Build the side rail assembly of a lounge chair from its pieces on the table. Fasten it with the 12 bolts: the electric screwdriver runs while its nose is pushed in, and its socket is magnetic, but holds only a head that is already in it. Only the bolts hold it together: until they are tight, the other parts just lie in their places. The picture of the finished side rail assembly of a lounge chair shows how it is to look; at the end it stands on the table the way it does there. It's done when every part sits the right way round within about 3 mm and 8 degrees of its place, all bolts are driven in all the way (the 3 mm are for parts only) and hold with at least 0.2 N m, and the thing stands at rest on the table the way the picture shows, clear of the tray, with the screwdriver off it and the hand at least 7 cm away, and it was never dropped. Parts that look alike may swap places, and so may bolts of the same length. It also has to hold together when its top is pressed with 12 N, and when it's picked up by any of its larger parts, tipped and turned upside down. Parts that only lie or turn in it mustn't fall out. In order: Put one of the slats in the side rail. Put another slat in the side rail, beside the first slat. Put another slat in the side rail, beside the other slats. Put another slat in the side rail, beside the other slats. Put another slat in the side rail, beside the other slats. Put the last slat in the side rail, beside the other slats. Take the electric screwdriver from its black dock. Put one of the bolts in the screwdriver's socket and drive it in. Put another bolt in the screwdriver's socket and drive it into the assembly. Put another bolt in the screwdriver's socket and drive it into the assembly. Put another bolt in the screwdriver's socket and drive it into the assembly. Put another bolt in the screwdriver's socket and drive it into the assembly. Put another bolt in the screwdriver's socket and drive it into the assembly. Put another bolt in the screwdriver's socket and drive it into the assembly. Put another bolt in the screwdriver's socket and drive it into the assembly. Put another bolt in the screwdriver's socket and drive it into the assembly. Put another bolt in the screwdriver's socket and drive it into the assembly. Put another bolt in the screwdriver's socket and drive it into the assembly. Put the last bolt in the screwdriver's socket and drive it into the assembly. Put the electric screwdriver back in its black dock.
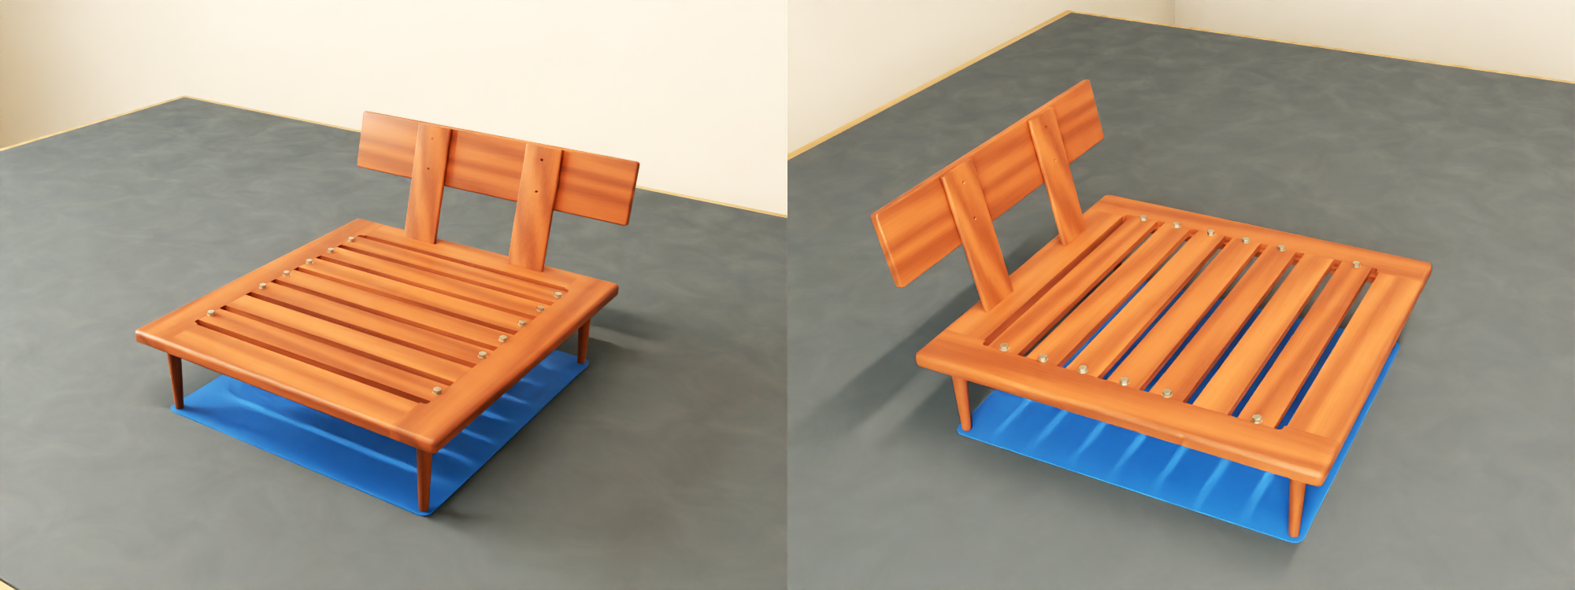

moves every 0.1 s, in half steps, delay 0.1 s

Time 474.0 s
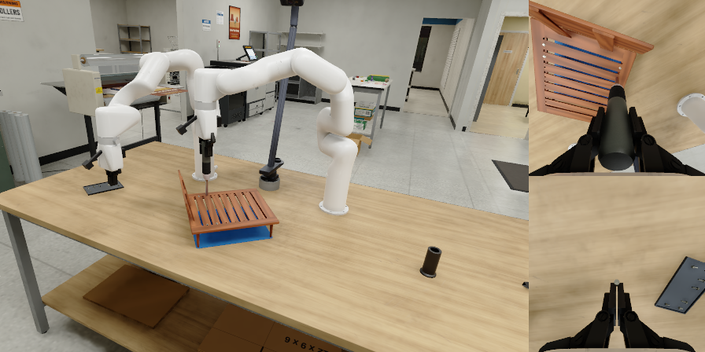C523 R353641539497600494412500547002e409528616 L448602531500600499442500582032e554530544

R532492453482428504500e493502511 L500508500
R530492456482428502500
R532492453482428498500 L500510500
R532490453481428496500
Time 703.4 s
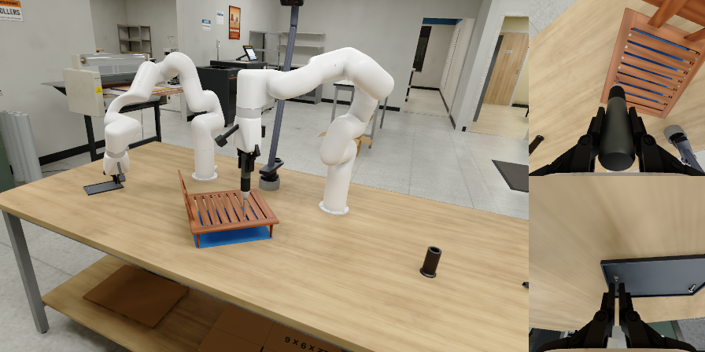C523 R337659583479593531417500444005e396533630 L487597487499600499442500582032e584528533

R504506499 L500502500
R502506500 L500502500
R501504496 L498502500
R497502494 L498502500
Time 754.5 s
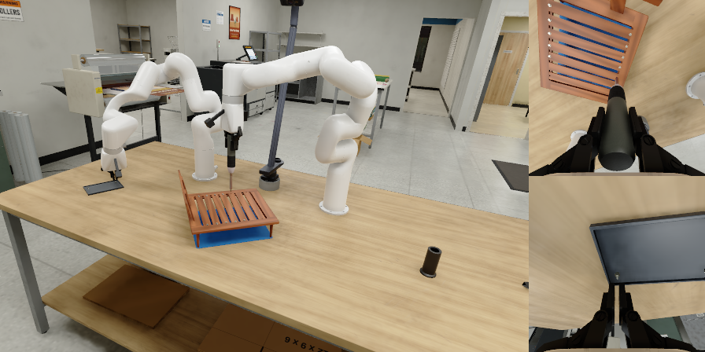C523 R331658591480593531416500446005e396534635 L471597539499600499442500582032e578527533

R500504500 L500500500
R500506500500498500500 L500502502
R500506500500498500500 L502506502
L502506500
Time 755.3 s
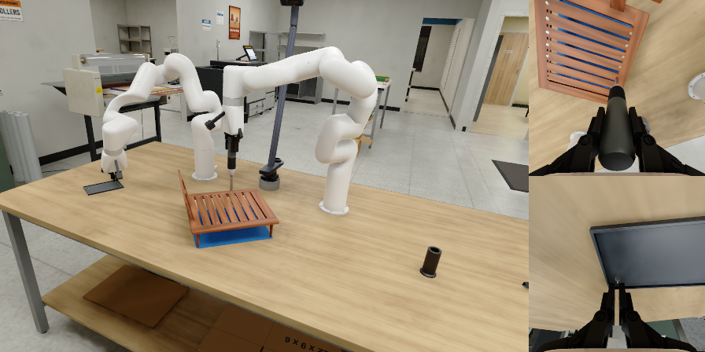C523 R331660591479593531417500444005e394535635 L471599539499600499442500582032e578527533

R499502494 L500504500
R497502492
R495502495500500500504
R493502495
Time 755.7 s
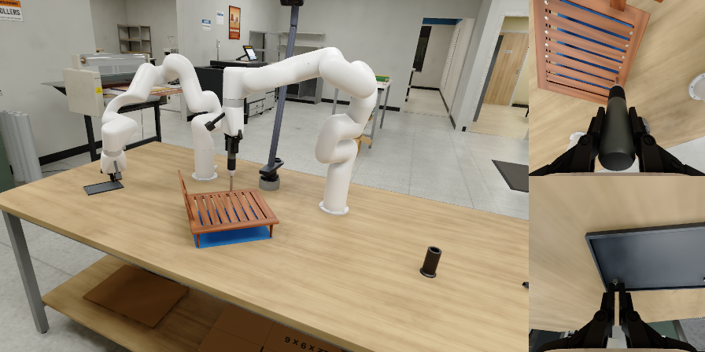C523 R330660590479593531417500444005e393536635 L471599539499600499442500582032e578527533

R493502495 L498498500
R497498494
R497494496500504500500 L500498500
R498490500500514500500
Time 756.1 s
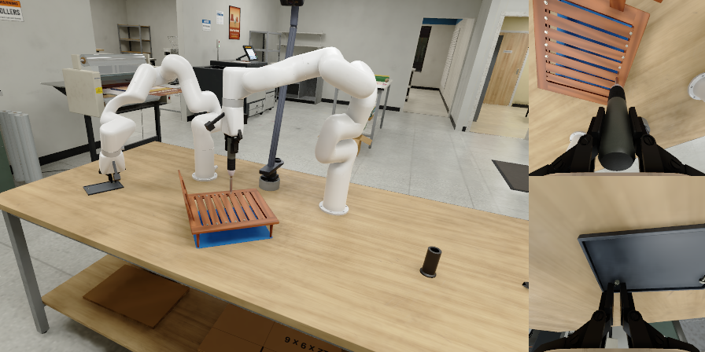C523 R330660589480593531417500445009e391537635 L471600539499600499442500582032e578527533

R503490504500524500500
R505490505500526500500
R503492504500522500500
R501494504500514500500
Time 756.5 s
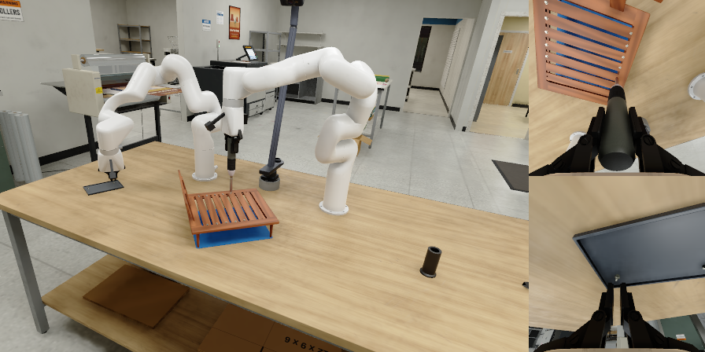C523 R330658590485593534409500459009e392537635 L471599539499600499442500582032e578527533

hold
hold
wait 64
R500502500500502500500
R500506502500506500500 L498498500
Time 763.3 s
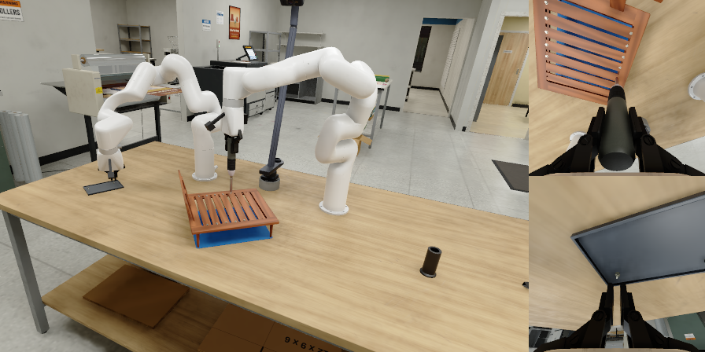C523 R330657590486593535407500463009e392536635 L471599539499600499442500582032e578527533

R499510504500508500500
R498512502500506500500 L498498500
R500512500500506500500 L496498499
R500510500
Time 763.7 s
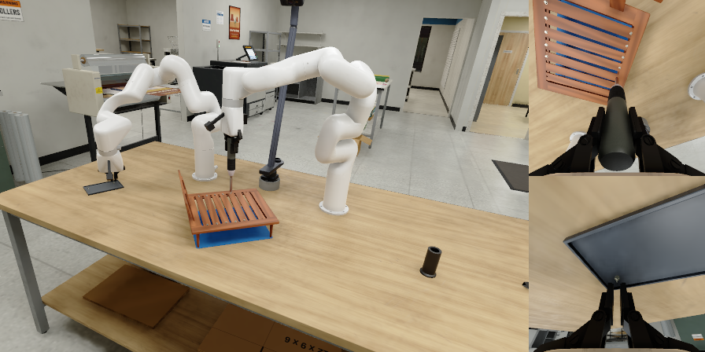C523 R330660590488593535406500467009e390538635 L471600539499600499442501582032e577527534

R498506502 L496496499
L496498499
R500502498 L496498499
L496498499
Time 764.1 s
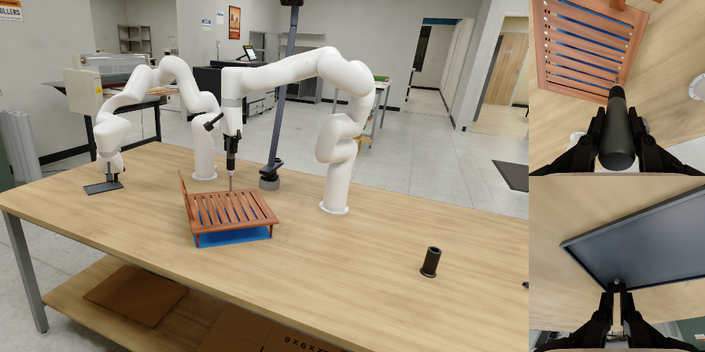C523 R330661591488593535405500468009e388539635 L470600538500600499442501582032e576527535

hold
hold
L500500500
L502502502
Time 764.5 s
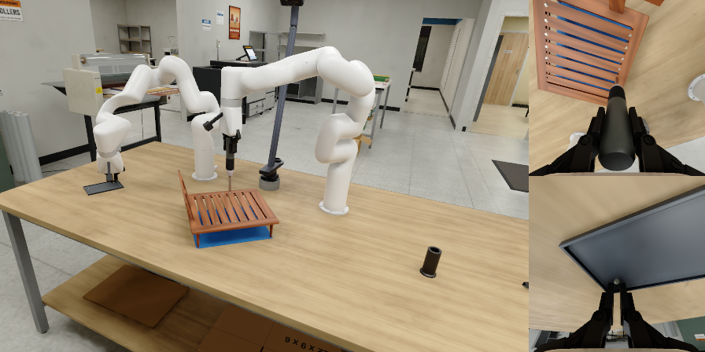C523 R330661591488593535405500468008e388539635 L470599538499600499442500582032e576527535

L504502501
L502504500
L502504500
hold
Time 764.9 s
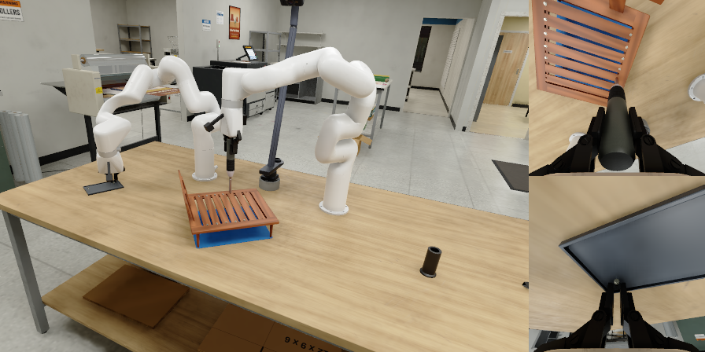C523 R330661591488593535405500468009e388539635 L470600538499600499442500582032e577527534

L500504500
L500504498
L502504498
L504504499
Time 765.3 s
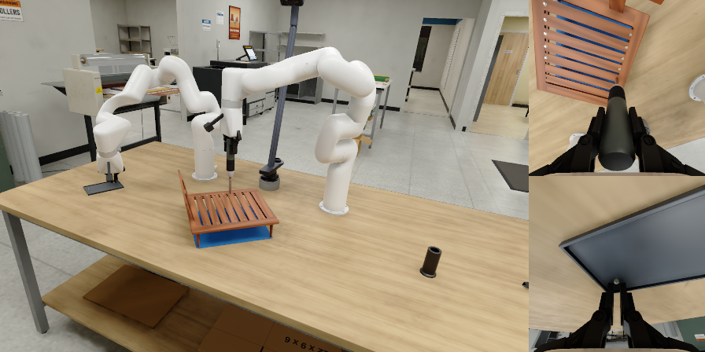C523 R330661590488593535405500468009e388539635 L470600538499600499442500582032e577527534

L506504501
L506504503
L505504505
L501504504
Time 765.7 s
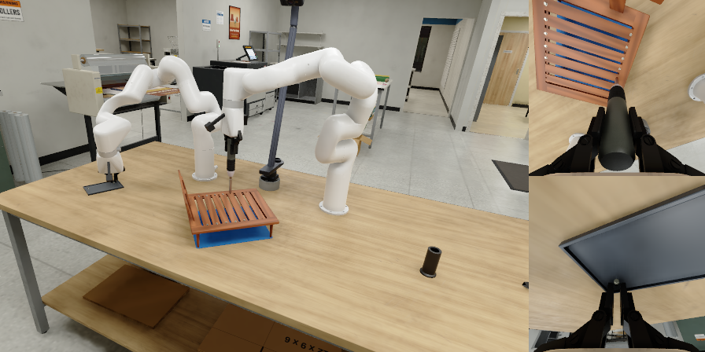C523 R330661590488593535405500468009e388539635 L471600539498600498442500582032e578527533

L497504504e492496517
L496502501
L498502500
L499502496
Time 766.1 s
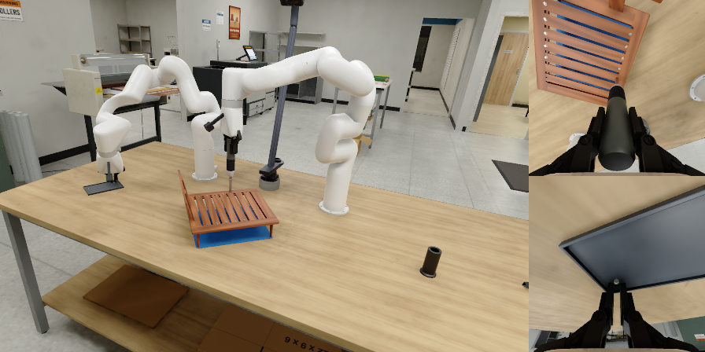C523 R330661590488593535405500468009e388539635 L470600539499600498442501582032e577527535

L501504496
L504504497
L504502499
L504502501
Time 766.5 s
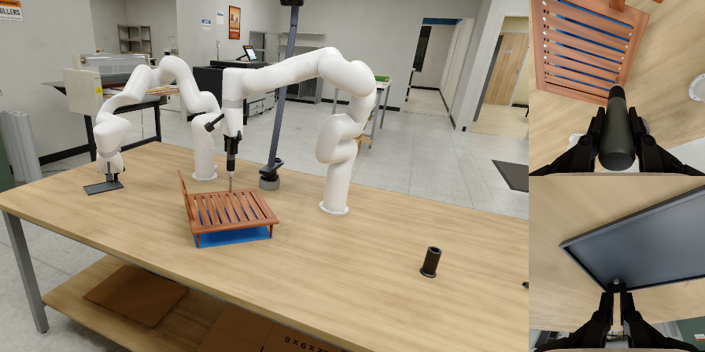C523 R330661590488593535405500468009e388539635 L470600539498600499442500582032e577527534

hold
L500504502
L498504500
L498504502
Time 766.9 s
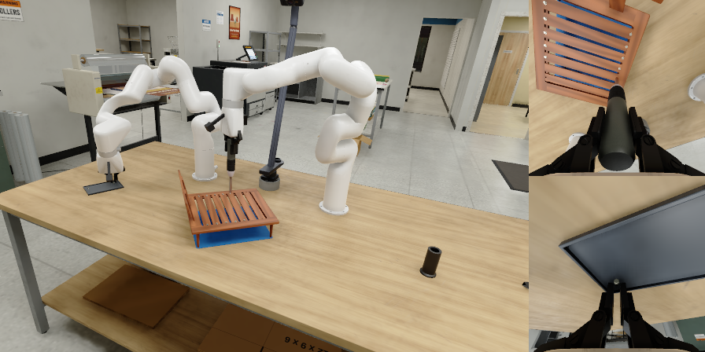C523 R330661590488593535405500468009e388539635 L470600539498600498442500582032e578527534

hold
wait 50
R500502500500500500495
L500502500
L502500500
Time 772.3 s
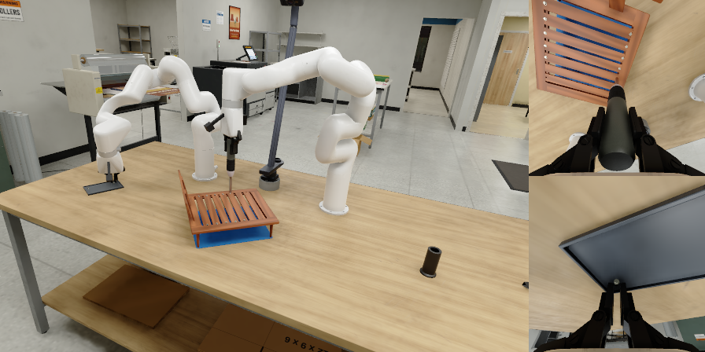C523 R330661590488593535405500468008e388539635 L470600539499600498442501582032e577527535

R500502500500500500494
R502496500 L502500500
L502498500
R500502500
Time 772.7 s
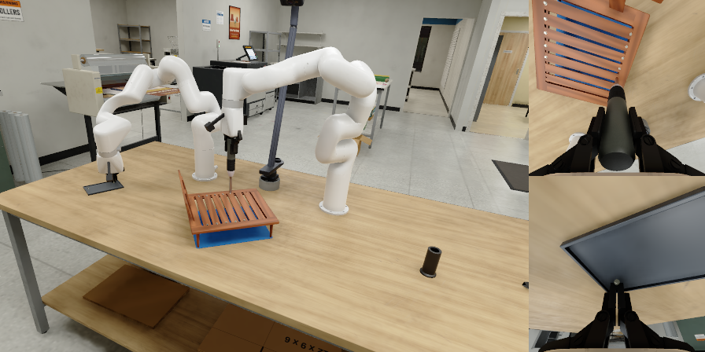C523 R330660590488593535405500468002e388539635 L471600539498600498442500582032e578527534

L502496500
hold
L502494500
hold
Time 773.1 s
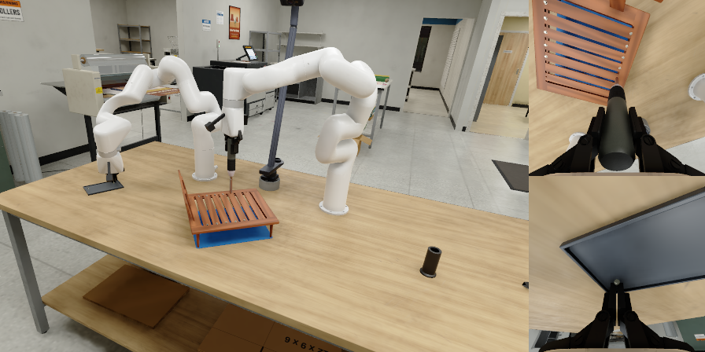C523 R330661590488593535405500468002e388539635 L471600539498600498442500582032e578527534

L502496500
L500498500502500498500
L498498500
L496500501
